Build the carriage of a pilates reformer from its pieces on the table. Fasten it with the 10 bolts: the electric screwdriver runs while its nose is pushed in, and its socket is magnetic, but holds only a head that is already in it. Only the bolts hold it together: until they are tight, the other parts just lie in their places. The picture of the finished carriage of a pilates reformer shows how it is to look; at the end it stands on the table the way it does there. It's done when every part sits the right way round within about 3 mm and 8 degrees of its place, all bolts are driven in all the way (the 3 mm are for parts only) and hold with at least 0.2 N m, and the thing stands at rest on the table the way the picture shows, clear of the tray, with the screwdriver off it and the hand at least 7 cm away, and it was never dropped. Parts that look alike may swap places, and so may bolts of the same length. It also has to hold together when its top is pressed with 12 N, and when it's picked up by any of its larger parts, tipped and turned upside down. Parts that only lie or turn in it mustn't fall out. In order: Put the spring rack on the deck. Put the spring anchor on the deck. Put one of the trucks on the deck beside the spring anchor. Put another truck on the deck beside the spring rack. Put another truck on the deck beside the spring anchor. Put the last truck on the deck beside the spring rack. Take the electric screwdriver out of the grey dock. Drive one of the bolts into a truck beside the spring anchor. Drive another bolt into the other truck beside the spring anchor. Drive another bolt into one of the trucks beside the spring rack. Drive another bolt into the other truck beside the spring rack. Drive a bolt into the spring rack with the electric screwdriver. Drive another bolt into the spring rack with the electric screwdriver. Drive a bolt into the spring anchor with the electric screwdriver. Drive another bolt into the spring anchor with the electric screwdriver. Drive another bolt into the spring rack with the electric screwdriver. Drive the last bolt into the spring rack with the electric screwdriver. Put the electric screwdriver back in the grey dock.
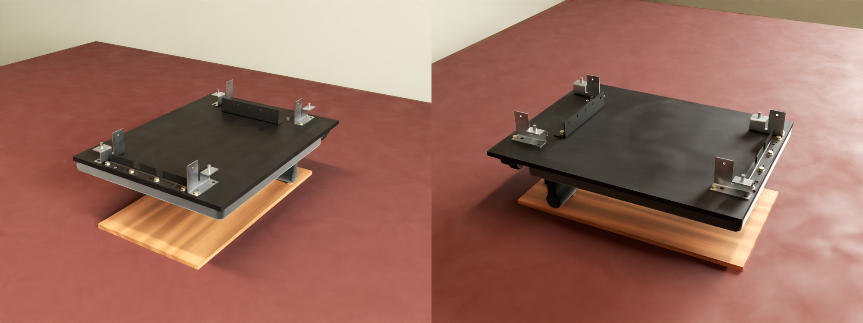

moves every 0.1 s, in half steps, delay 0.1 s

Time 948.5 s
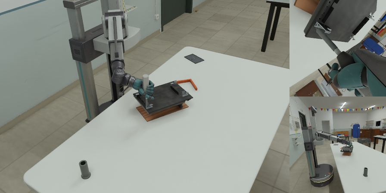C534 R499716572565517426563542565000t537565602i519531574m506529574r491526569l479527569e448689616

Rt498505497
Ri500500491
Rr500503484
hold
hold
Rm500500498
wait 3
Ri501499491
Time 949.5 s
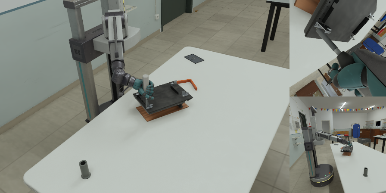C534 R499716572565517426563542565000t537565602i519532573m506529574r492526569l479527569e448689616

hold
hold
hold
Rr501503483
Rm499500498
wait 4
Rm501500498
R501500502r500503483
R502502503
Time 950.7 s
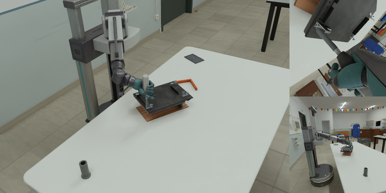C534 R499716572565517426563542565000t537565602i519532573m505529574r492526569l479527569e448689616

R502502503
R502502503
R502502503l504501485
hold
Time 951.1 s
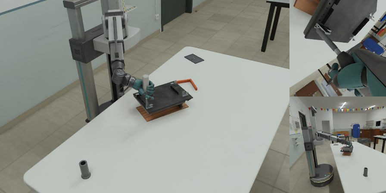C534 R499717572565517426563542565000t537565602i519532573m506529574r492526569l479527569e448689617

hold
hold
Rl504501484
Rl503501484
Rr499503484
hold
Rl503500485
Rt497506497
Rl503501484
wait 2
Rr500503483
hold
R500498500i500498492
R498500501
Rm499500498
hold
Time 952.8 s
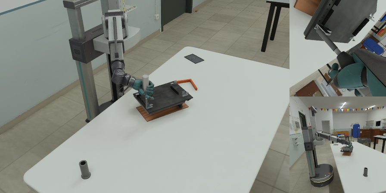C534 R498717573565517426563542565000t536565602i519531574m506529574r491526569l479527569e448689617

hold
hold
hold
Rm501500498
Ri501499491
Rr501503484
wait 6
Rr500503483
R502502499t498506496
R502506499
R501508502
R501508502
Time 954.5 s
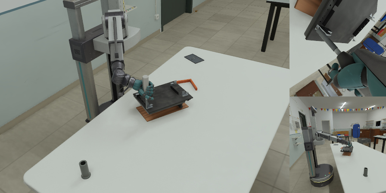C534 R498718573565517426563542565000t536565602i519531574m506529574r492526569l479527569e448690617

hold
R502506499
hold
hold
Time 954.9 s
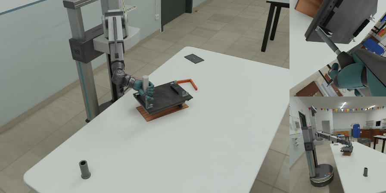C534 R498718573565517426563542565000t536565601i519531574m506529574r492526569l479527569e448690617

hold
R500506500
R500504500
hold
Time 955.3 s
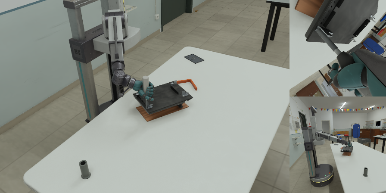C534 R499719573565517426563541565000t536565601i519531574m506529574r492526569l479527569e448691617

R500504500
R500506500
hold
hold
R500506500
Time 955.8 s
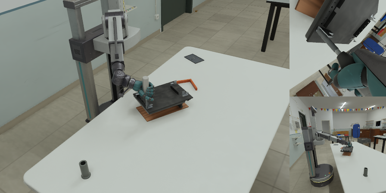C534 R499719573565517426564541565000t536565601i519531574m506529574r492526569l479527569e448691617

hold
Rr500503484
R501506502
Rm500499498
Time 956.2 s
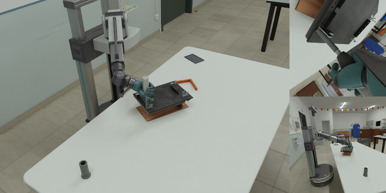C534 R498719573565517426563541565000t536565601i519531574m506529574r492526569l479527569e448691617

R500506500
R500506500l504501484
hold
R500506500
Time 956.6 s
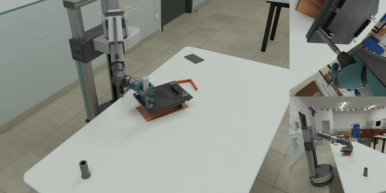C534 R499720573565517426563541565000t536565601i519531574m506528574r492526569l479527569e448692617

hold
R500506500m500500498
hold
R500508500
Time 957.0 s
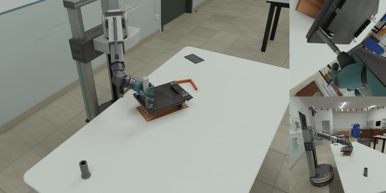C534 R499720573565517426563541565000t536565601i519531574m505528574r492526569l479527569e448692617

hold
hold
hold
hold
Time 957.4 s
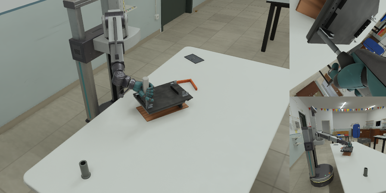C534 R499720573565517426563541565000t536565601i519531574m505529574r492526569l479527569e448692617

Rm500501498
R501506502
hold
R500508500
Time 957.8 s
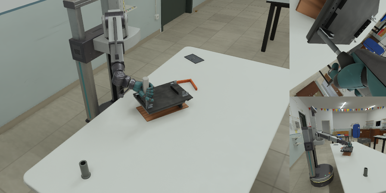C534 R499720573565517426563541565000t536565601i519531574m505529574r492526569l479527569e448692617

Ri500500490l503501485
R500506500
Rm500500498
hold
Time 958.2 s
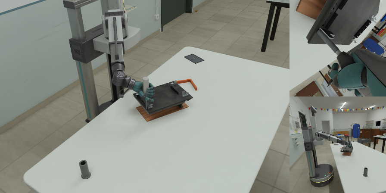C534 R499721573565517426563541566000t536565602i519532574m505529574r492526569l479527569e448692617

hold
Rm500499498
hold
hold
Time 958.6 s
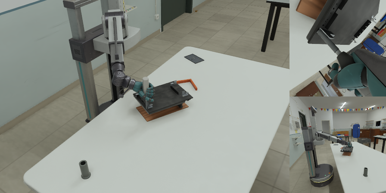C534 R499721573565517426563541566000t536565602i519532574m505529574r492526569l479527569e448692617

Ri501499490
Rt497506497
Rm501500498
hold
